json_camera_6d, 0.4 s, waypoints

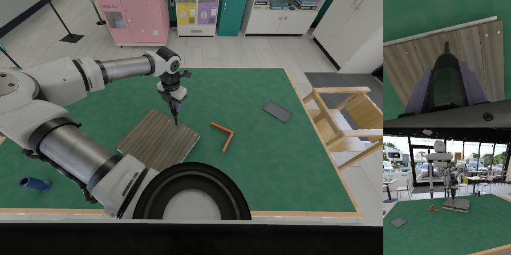R -78 -92 660, -1 54 84, 84 47 -28, 34. Base. Camera 700, 0 -54 -84
{"arm": {"position": [-0.078, -0.092, 0.660], "rotation": [0.546, -0.705, 0.453, 0.838, 0.466, -0.285], "gripper": 0.034}, "base": [0.000, 0.000, 0.000]}

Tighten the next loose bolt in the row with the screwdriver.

{"arm": {"position": [-0.077, -0.090, 0.663], "rotation": [0.543, -0.711, 0.448, 0.840, 0.459, -0.290], "gripper": 0.024}, "base": [0.000, 0.000, 0.000]}
